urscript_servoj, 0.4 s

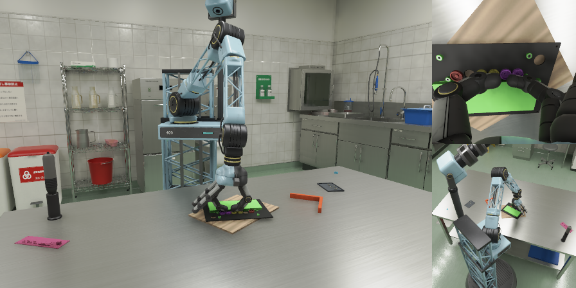R joints -41 51 -19 102 22 32 89, 656 281 21, 0 -6 -100, 16 -98 6, 8, tips 0 -17 158, 30 124 157, 0 15 160, -30 125 157. Torso joints 505. Base. Camera 1651 323 444, -98 -9 -17, -9 100 0
servoj([-0.7086, 0.8850, -0.3298, 1.7844, 0.3894, 0.5584, 1.5601])
rq_move(241)
set_thumb([0.000, -0.017, 0.158])
set_index([0.030, 0.124, 0.157])
set_middle([0.000, 0.015, 0.160])
set_ring([-0.030, 0.125, 0.157])
set_torso([0.505])
set_base([0.000, 0.000, 0.0000])

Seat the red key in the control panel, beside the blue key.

servoj([-0.7160, 0.8769, -0.3340, 1.7857, 0.3874, 0.5652, 1.5657])
rq_move(231)
set_thumb([0.000, -0.022, 0.158])
set_middle([0.000, 0.020, 0.160])
set_base([0.000, 0.000, -0.0001])
